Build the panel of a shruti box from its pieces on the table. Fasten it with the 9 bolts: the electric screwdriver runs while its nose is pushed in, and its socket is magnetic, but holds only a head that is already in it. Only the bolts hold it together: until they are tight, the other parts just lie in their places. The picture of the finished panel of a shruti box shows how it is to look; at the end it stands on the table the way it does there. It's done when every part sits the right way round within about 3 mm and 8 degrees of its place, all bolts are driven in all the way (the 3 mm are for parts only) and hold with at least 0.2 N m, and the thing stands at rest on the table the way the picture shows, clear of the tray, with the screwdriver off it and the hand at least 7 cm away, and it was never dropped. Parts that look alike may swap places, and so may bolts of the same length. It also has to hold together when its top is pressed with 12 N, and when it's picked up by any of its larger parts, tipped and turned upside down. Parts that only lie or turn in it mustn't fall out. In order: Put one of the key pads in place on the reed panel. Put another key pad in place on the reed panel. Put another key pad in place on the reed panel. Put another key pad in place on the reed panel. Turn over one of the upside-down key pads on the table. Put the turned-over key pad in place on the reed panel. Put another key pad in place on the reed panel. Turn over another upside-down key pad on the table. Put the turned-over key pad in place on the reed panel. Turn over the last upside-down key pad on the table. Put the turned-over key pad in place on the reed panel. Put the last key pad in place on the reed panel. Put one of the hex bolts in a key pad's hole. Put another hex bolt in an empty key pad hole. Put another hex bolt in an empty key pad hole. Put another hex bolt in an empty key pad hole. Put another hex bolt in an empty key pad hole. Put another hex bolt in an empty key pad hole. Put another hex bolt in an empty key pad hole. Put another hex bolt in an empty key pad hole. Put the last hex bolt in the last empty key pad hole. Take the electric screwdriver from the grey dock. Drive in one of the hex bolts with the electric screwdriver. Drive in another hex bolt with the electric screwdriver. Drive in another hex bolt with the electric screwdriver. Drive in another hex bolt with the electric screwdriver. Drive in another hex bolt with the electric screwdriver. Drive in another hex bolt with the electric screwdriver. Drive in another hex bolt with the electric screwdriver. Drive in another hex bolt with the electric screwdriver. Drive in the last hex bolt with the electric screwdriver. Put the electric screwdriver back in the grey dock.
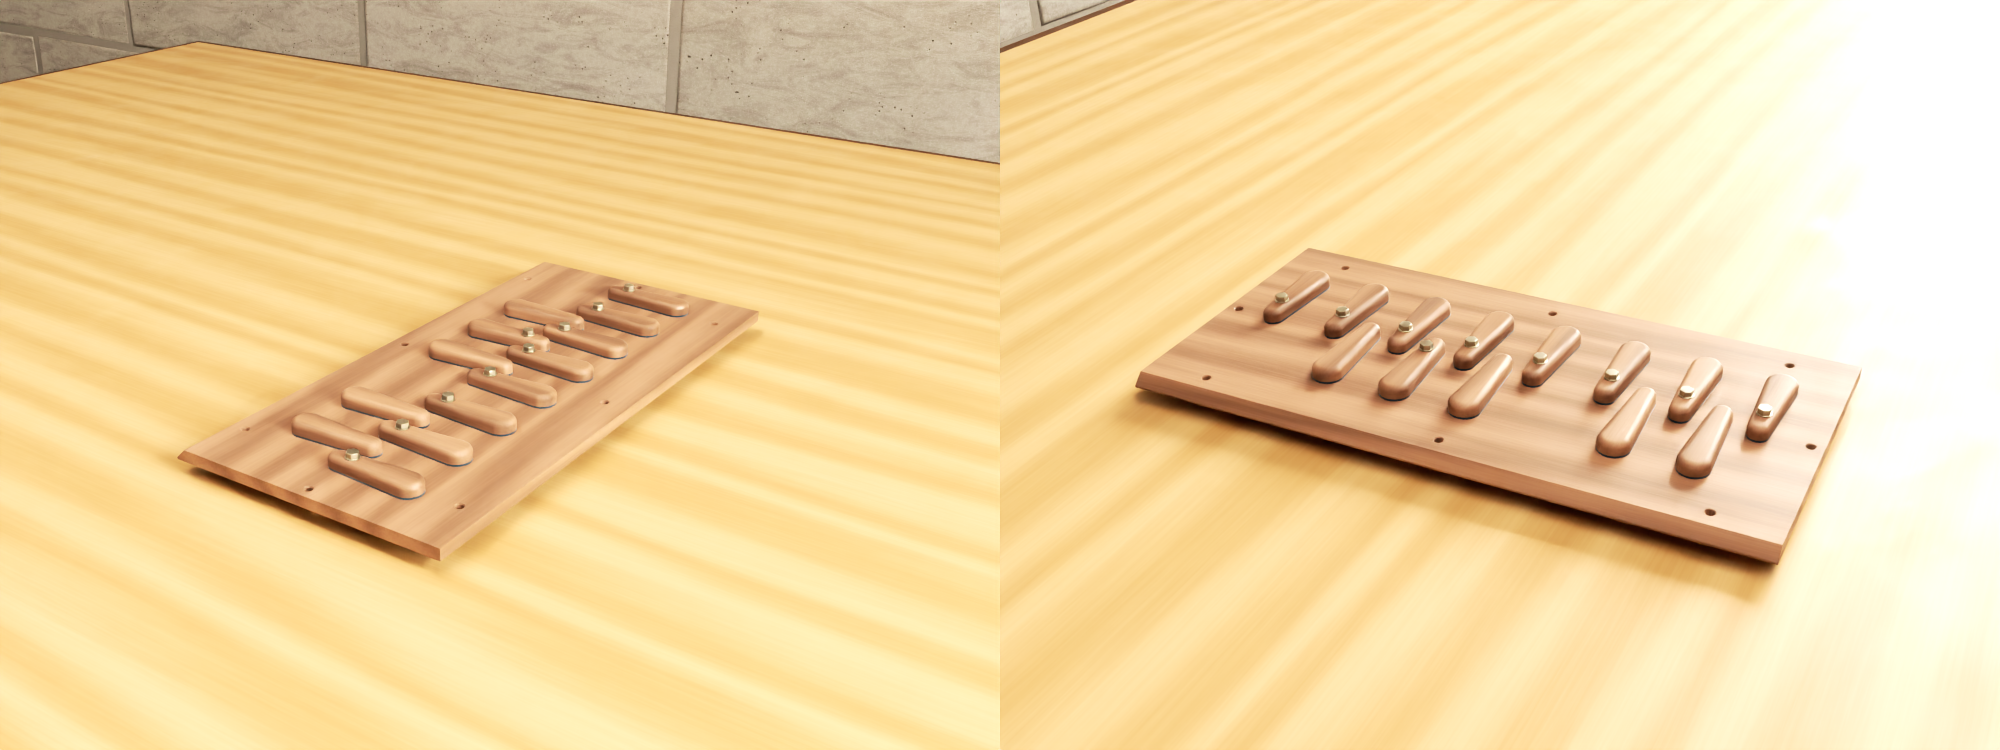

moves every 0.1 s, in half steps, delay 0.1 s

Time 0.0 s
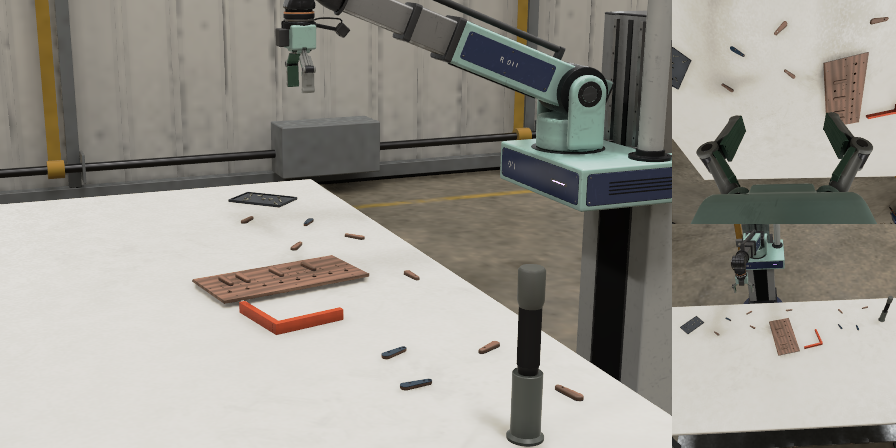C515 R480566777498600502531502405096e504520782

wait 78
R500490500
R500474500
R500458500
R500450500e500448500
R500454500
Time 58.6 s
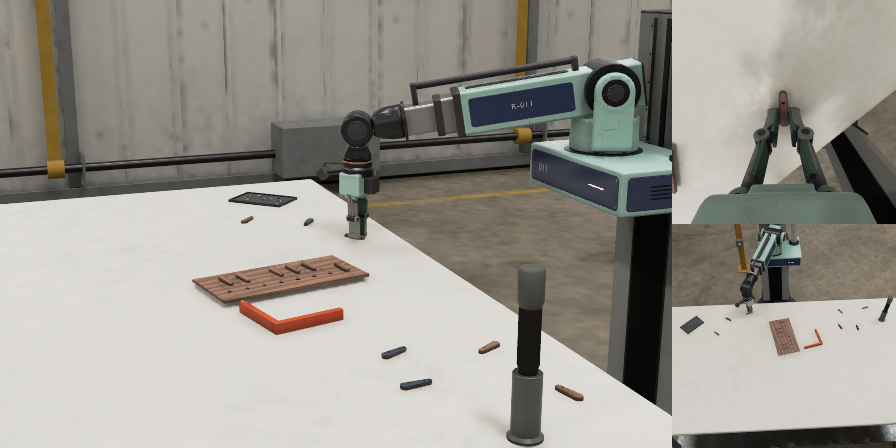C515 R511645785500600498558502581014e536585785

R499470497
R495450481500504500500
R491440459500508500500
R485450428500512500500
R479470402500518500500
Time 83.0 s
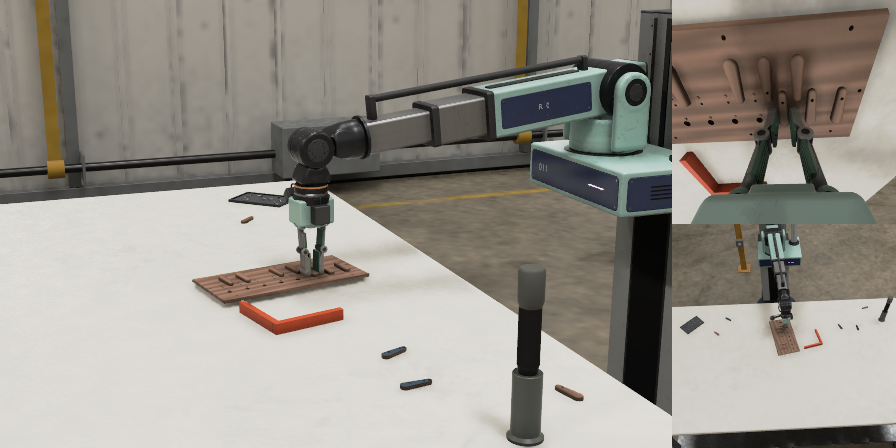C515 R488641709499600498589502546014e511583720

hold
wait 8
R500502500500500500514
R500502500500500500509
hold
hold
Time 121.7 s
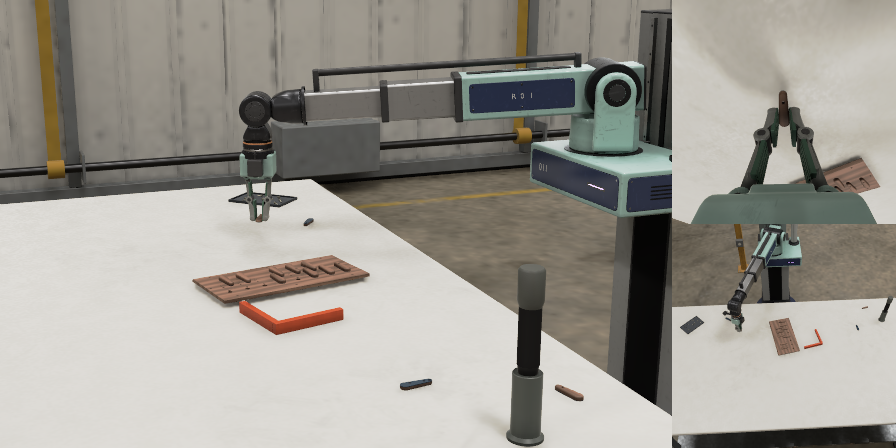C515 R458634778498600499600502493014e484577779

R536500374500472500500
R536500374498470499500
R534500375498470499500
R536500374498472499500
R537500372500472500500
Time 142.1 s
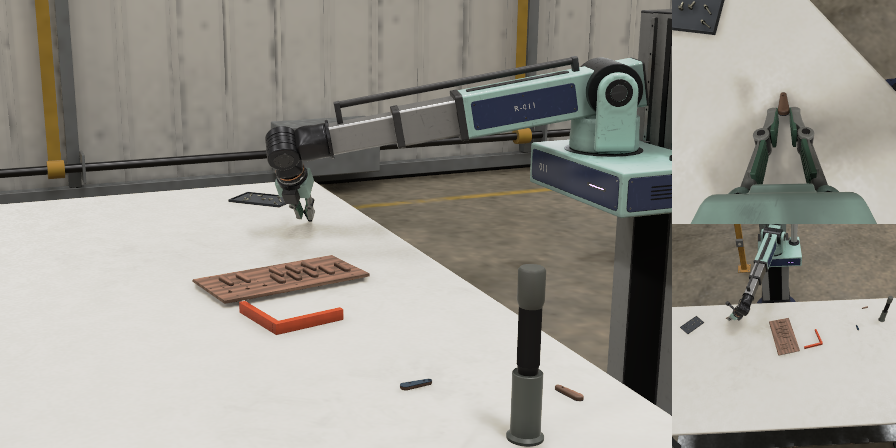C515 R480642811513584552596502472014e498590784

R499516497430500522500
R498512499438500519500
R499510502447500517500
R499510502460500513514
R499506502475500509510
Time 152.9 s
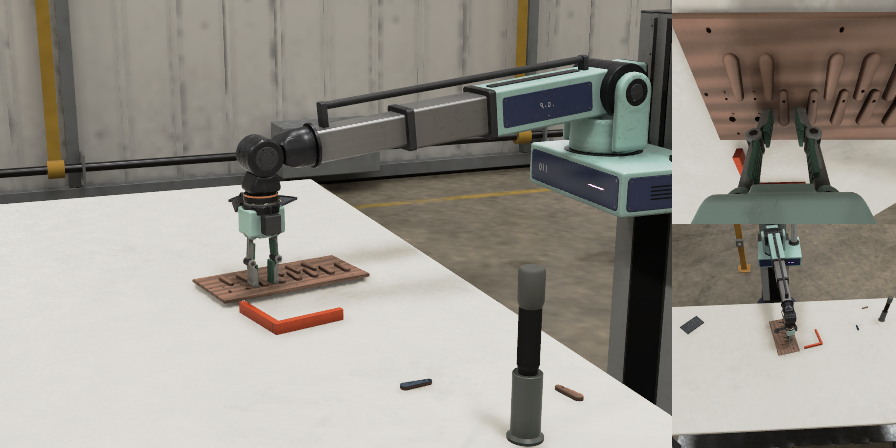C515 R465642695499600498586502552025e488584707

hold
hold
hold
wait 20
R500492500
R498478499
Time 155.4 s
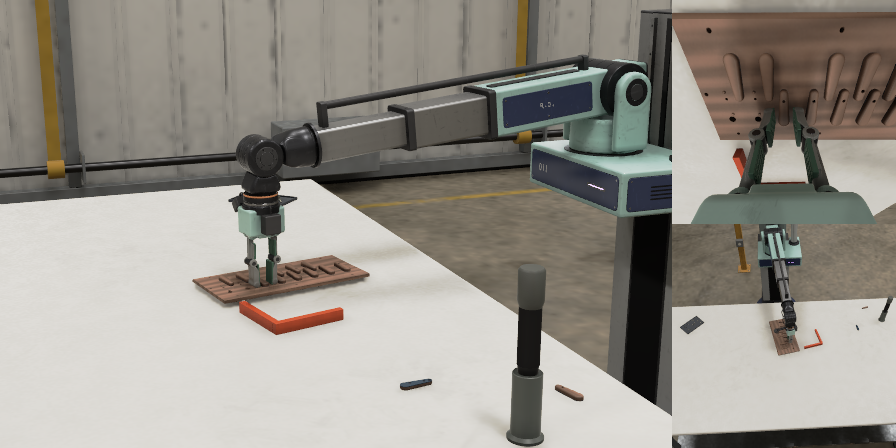C515 R465642695499600498586502552023e488584707

R504458491500498500503
R513442475498492499500
R528444449495482496500
R545462421494472493500
R554484399492464492500
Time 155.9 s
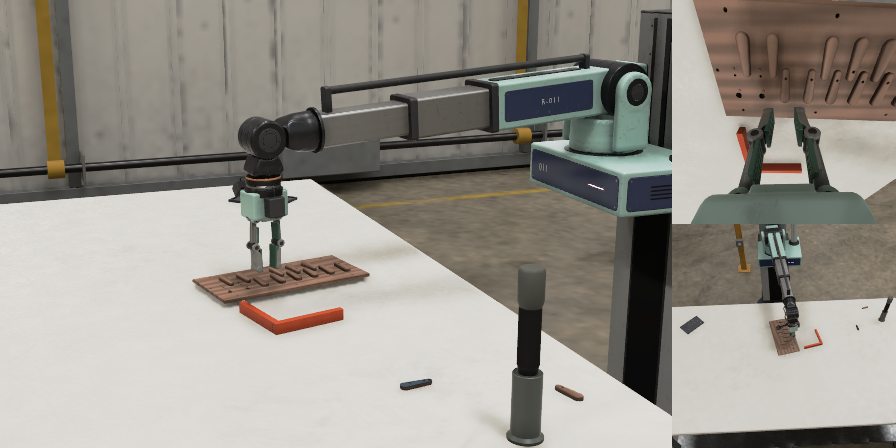C515 R469632688501600496581502559026e490575701

R558498390491460492500
R561504387489458491500
R561504387489458489500
R562504390492460488500
R561506389492460488500
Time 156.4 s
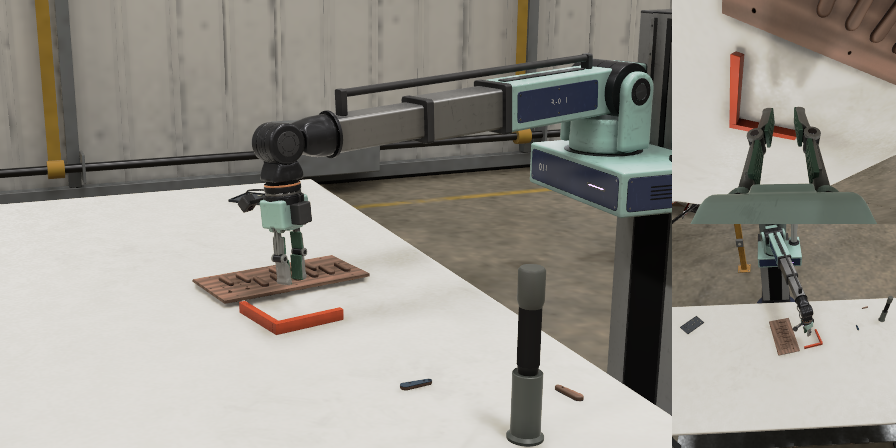C515 R483632664510599491559501581026e497576683

R561506389494460489500
R561504389494458489500
R561502389495458487500
R561504389495458487500
R561504389495460487500
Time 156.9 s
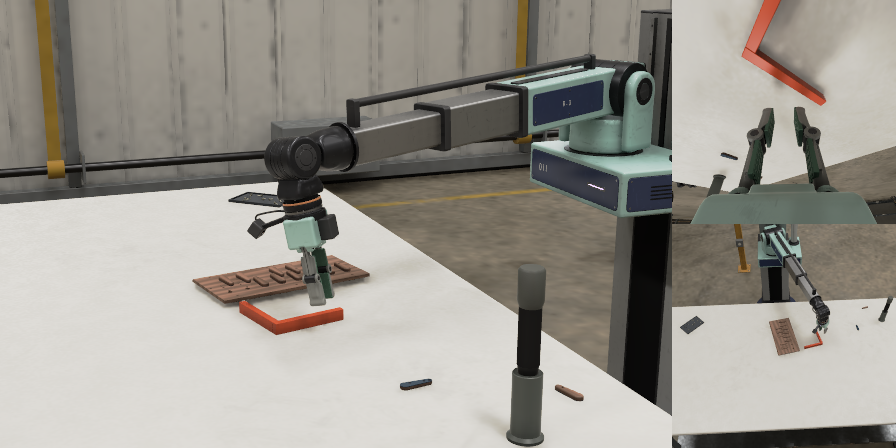C515 R496633640522597492531501595026e502577660

R561504389497460488500
R561504389497460486500
R560504391497460486500
R560504391499458487500
R562504392499458487500
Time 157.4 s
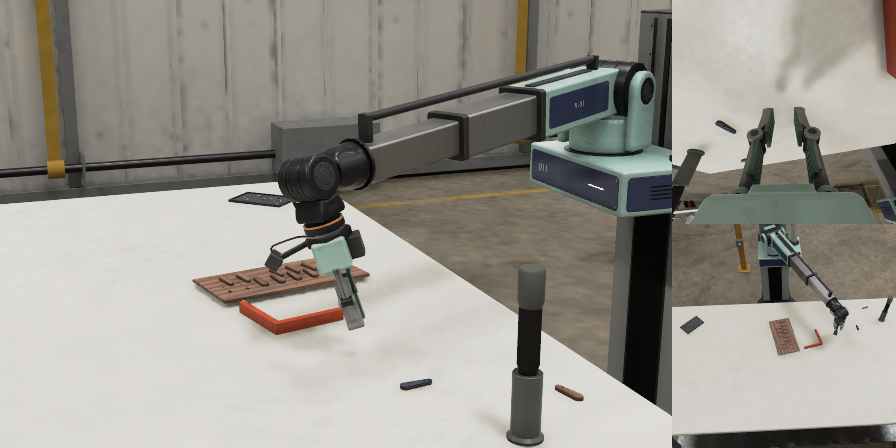C515 R509633616533594499501501600026e508579634

R562504392501460487500
R562504392502460486500
R559506393504460486500
R556508395503462488500
R547518416502468490500
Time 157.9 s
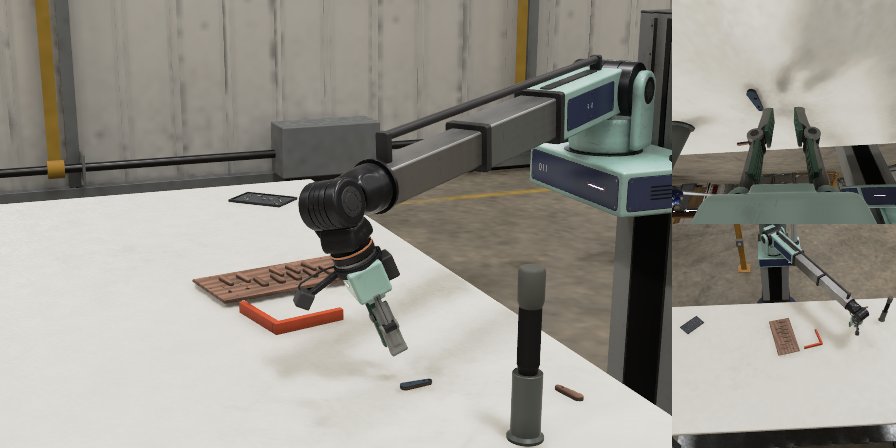C515 R522635592540591512471500596026e514582605

R533530444501480492500
R519536471502490496500
R507528488501496498500
R503518497
hold
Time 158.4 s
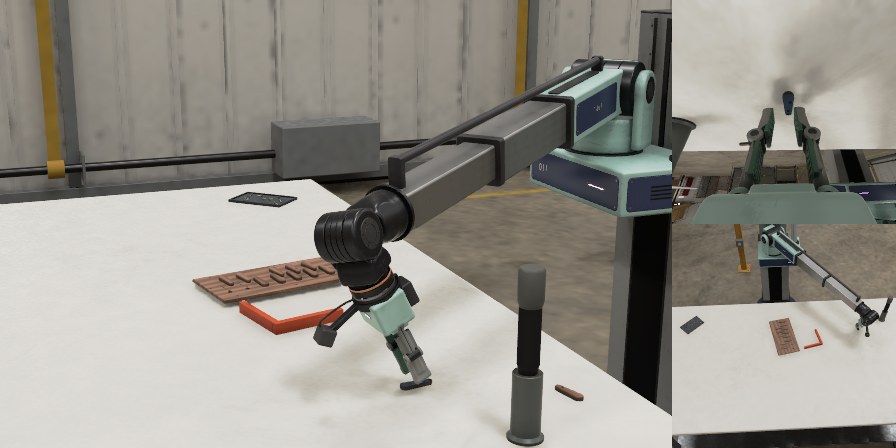C515 R527640585542589517462500592026e517588595

R500504500
hold
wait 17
R495502502
R488504503
R485506504
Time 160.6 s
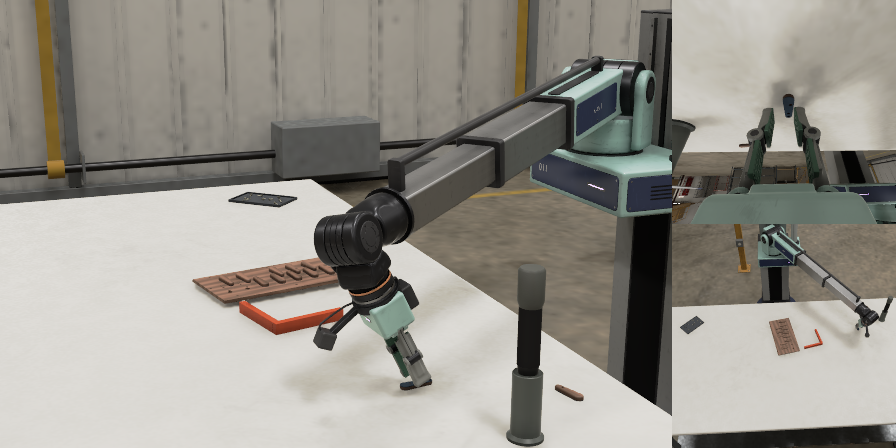C515 R526641585542589517462500592026e517589596

R487506505
R492504503
hold
hold
hold
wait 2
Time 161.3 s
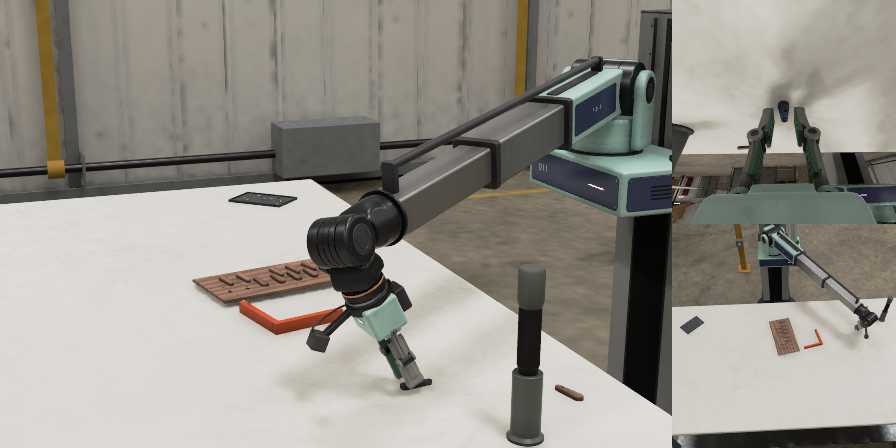C515 R524642585542589517462500592026e515590596

R500502500
R500508500
R500512500
R500514500
R500512500
R500510500
hold
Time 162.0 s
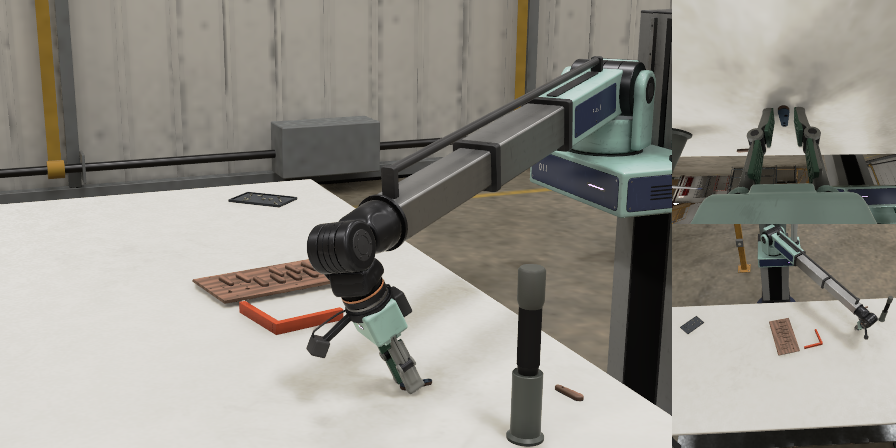C515 R524644586542589517462501592026e515592596

R500500500
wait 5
R500500500500500500474
hold
hold
hold
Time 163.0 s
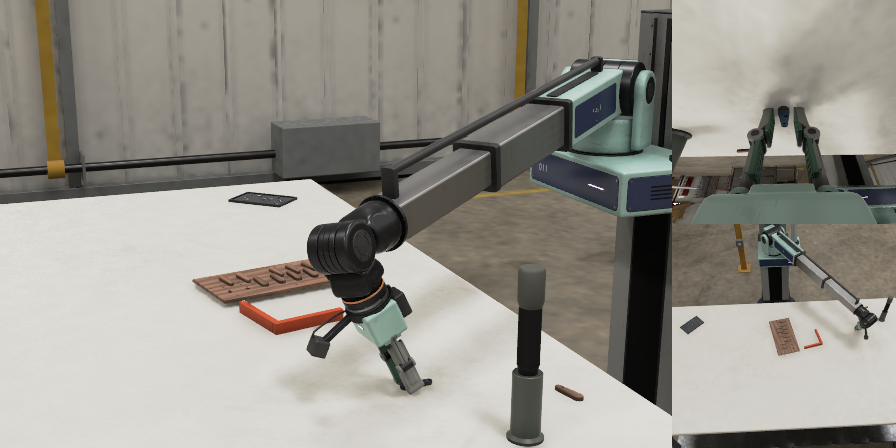C515 R524644586542589517462501592014e515592596

hold
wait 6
R498494499494502513500
R496484498487502529500
R494474498479500550500
R494470498472500564500
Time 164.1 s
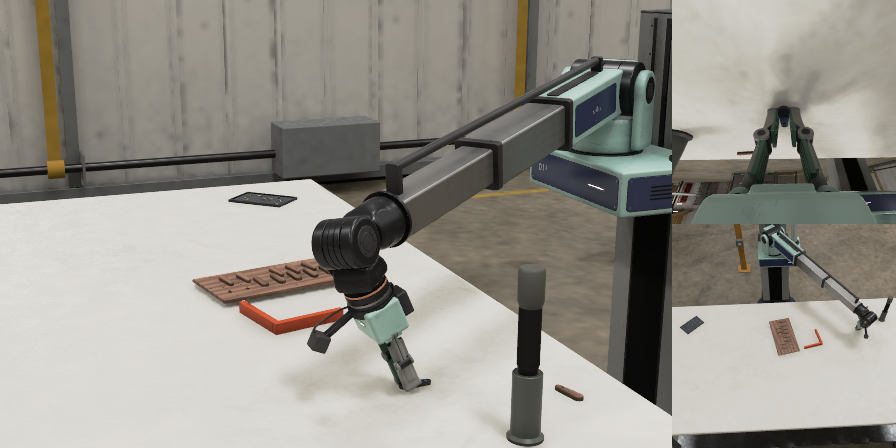C515 R524642585533594513462501593014e522587600

R494472498468500575500
R494474498463500582500
R494478498460500587500
R498484499461500592500
R504490502460500594500
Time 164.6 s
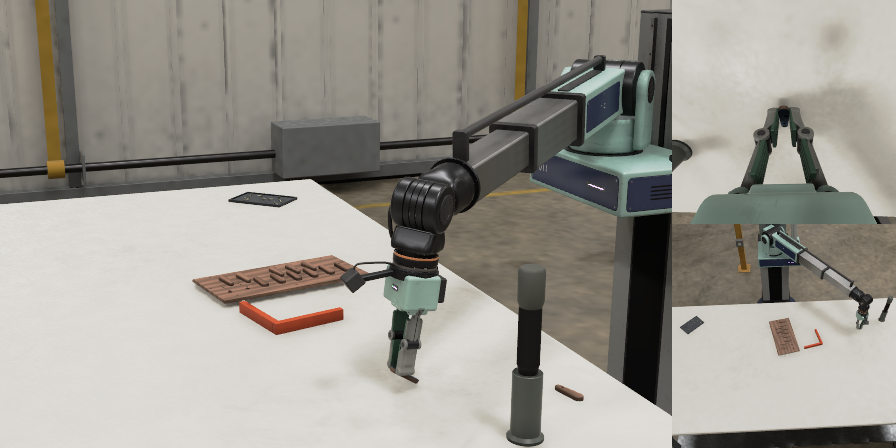C515 R523638585477597488462502592014e552583615

R509494504461498592500
R514500504461498586500
R518506503464498580500
R520510504467498571500
R522510505473498563500
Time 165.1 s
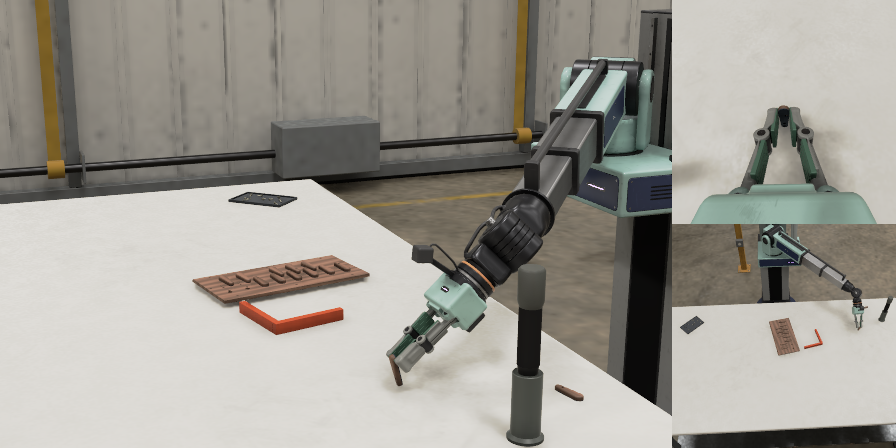C515 R525638586425557466460502592014e578604628

R520510504480498546500
R516510503
R514508504497500507500
R517508507503500493500
R518506508510500476500
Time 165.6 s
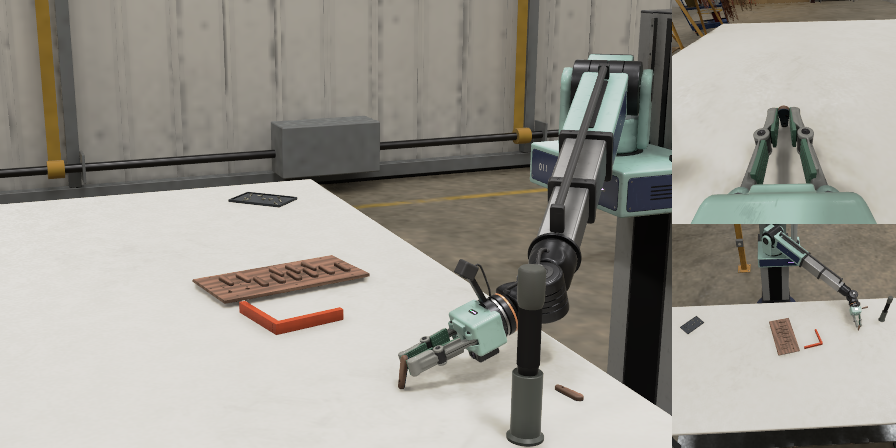C515 R529641587414533461459502591014e585615631

R519504510518500458500
R520506509525500441500
R518510508529500432500
R519514506531500428500
R515516504531498428500
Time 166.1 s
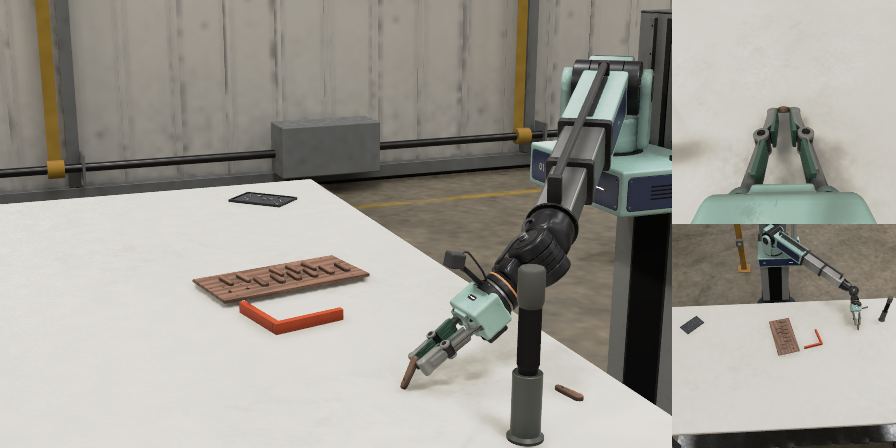C515 R533641590432566469461502592014e579597629

R512518503531498426500
R506520501531498426500
R503518499530500430500
R501516498528500436500
R498512499524500445500
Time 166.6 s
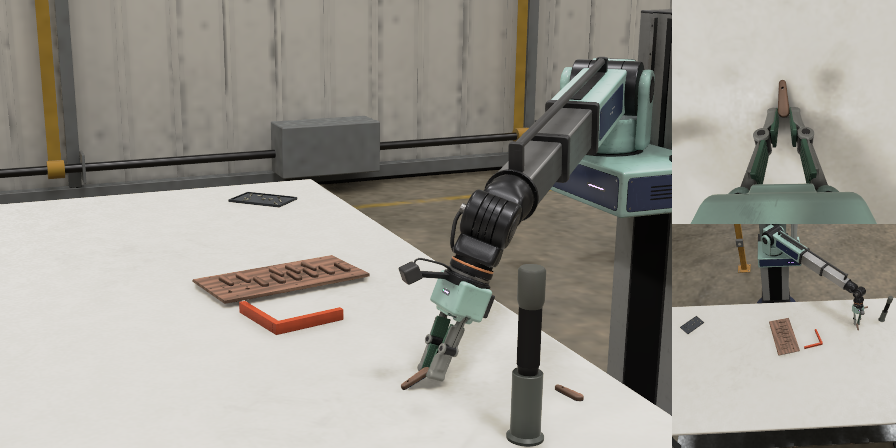C515 R536644590475596487461502592014e558587618

R496512498520500454514
R497510501515500470510
R497506501510500482500
hold
R500500500501500498500
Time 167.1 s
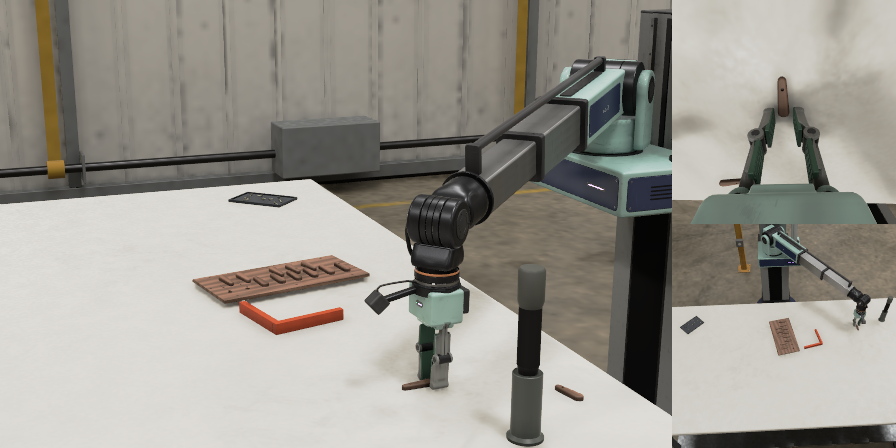C515 R535645590502600499462502592024e546587612

R494500498
R487500494
R482500492
R480500491
R485500494
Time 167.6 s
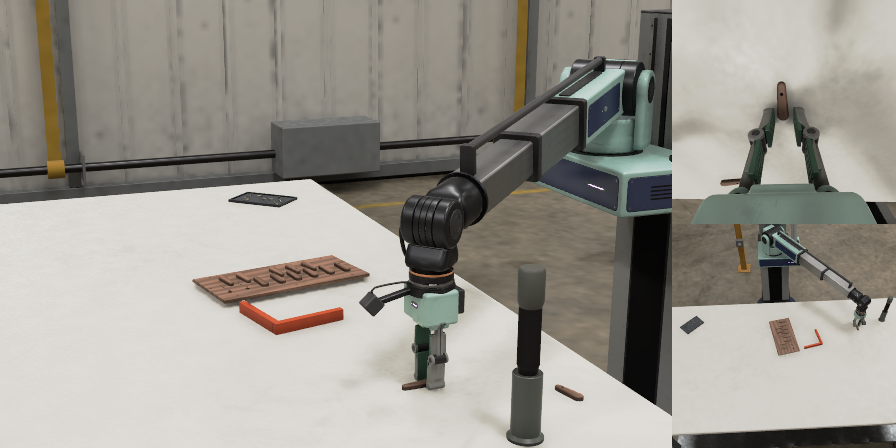C515 R533645589502600499462502592024e544587611

R491500496
hold
hold
hold
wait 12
R500500500500500500476
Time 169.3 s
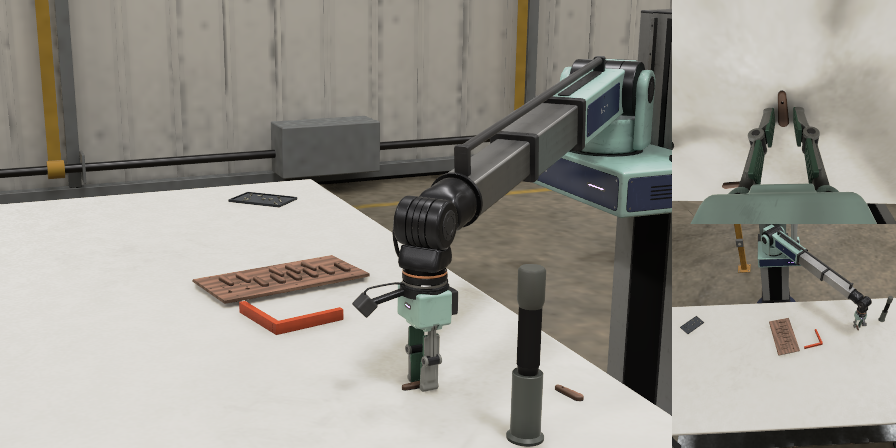C515 R531645589502600499462502592024e543587610

hold
hold
hold
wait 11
R500488500
R499472502
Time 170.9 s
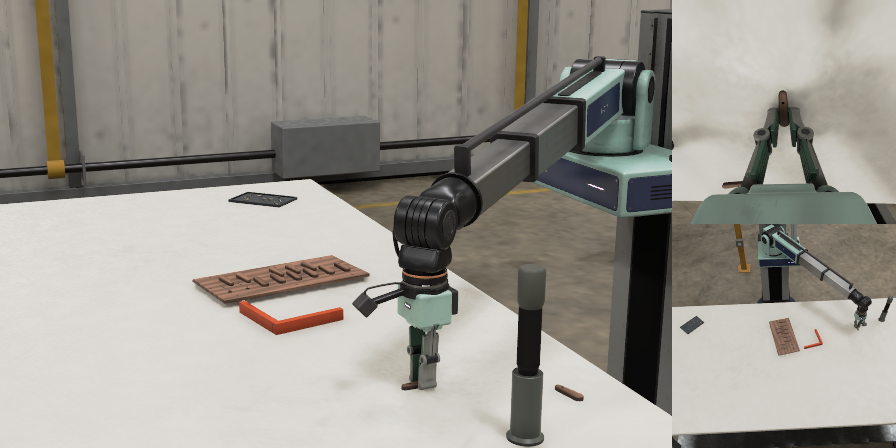C515 R531645589502600499462502592014e543587610

R490452513500506500500
R478440530500512500500
R459448556500522500500
R442466580500532500500
R431486595500538500500
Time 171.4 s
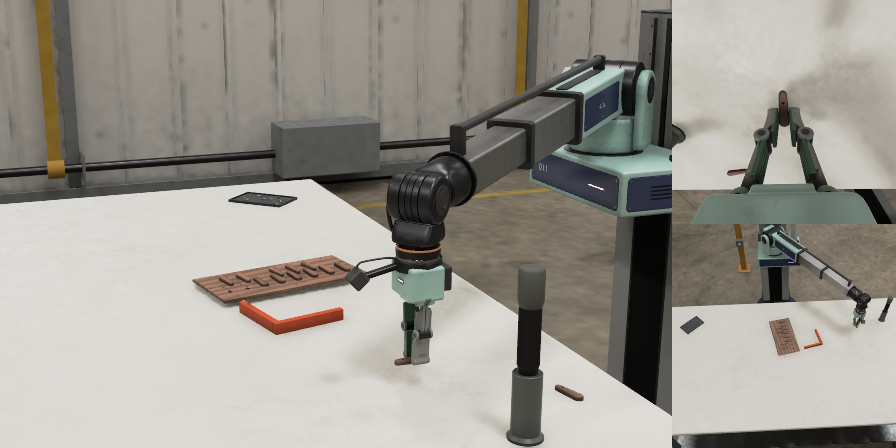C515 R527635595502600499470502595014e538578618

R428496602500542500500
R428498602500542500500
R428500602500542500500
R428500602502542501500
R427500604502542501500
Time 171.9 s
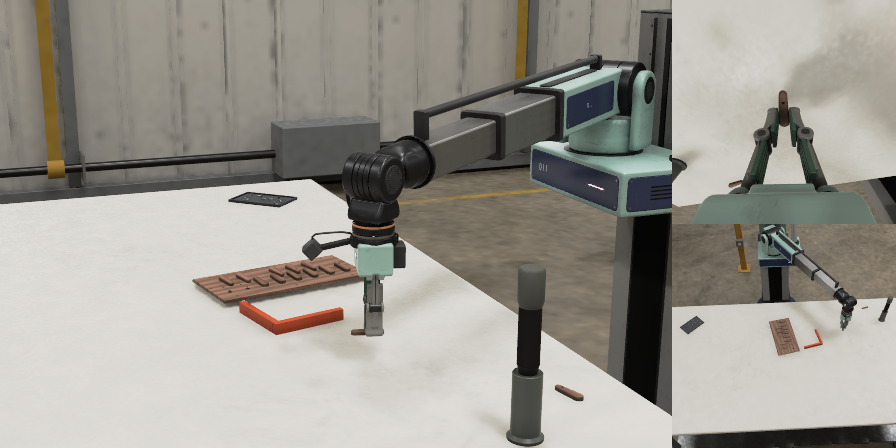C515 R511634616502600498501502600014e524577639

R429500605502542501500
R428500606500542500500
R429500605500542500500
R427498604500542500500
R428500602502542501500
